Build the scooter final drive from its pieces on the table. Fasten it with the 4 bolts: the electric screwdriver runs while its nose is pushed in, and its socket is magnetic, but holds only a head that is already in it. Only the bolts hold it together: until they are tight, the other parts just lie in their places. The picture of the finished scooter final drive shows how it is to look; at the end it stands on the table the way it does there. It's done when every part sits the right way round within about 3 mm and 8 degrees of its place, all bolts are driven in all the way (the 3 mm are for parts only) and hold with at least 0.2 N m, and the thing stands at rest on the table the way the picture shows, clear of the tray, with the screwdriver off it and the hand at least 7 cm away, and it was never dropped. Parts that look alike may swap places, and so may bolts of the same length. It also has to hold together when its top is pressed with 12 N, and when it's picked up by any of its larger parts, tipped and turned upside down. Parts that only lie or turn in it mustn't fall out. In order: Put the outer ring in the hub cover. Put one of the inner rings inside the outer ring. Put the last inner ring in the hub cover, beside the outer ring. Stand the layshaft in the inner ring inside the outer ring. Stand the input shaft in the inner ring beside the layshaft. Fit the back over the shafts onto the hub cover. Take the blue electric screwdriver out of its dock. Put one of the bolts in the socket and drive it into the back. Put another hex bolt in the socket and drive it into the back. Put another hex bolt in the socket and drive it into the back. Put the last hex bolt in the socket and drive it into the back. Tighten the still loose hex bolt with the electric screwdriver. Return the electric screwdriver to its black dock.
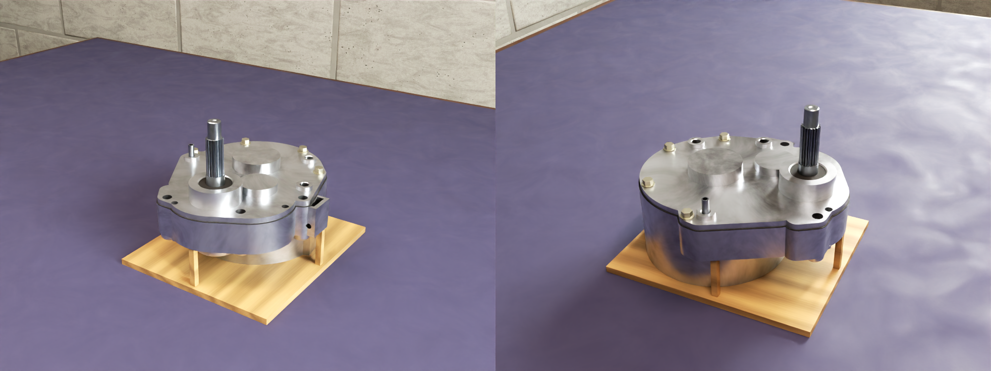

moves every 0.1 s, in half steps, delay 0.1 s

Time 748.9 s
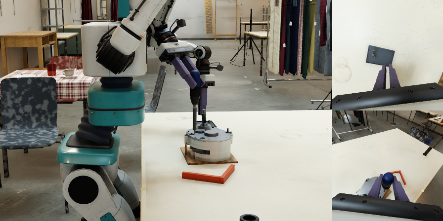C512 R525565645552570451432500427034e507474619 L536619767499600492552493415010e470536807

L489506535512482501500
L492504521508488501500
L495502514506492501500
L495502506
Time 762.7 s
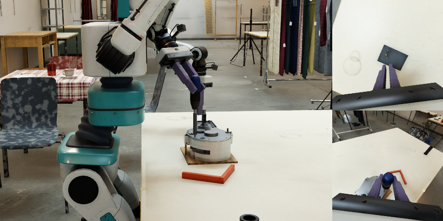C512 R526569645552570451432500427034e508476621 L533620774499600500563501422010e468536807

hold
hold
hold
hold
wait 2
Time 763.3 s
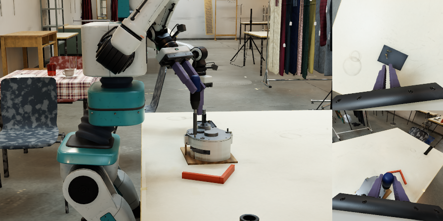C512 R526569645552570451432500427034e508476621 L533620774499600500563501422010e468536807

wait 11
R500500502
R500502502
R500504502502500500500
hold
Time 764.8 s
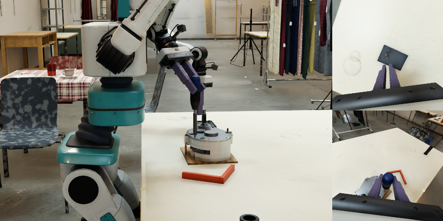C512 R526570645552570451432500427034e508476622 L533620774499600500563501422010e468536807

R500502502
R500502502
R500504502
hold
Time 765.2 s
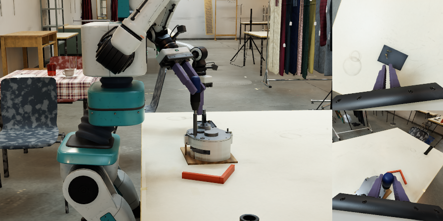C512 R526570645552570451432500427034e509476622 L533620774499600500563501422010e468536807

hold
R500504502
hold
R498504500
hold
R500504500
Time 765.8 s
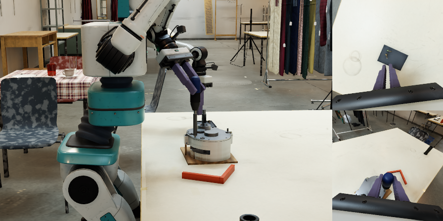C512 R526570645552570451432500427034e509476622 L533620774499600500563501422010e468536807

hold
hold
R500506500
hold
hold
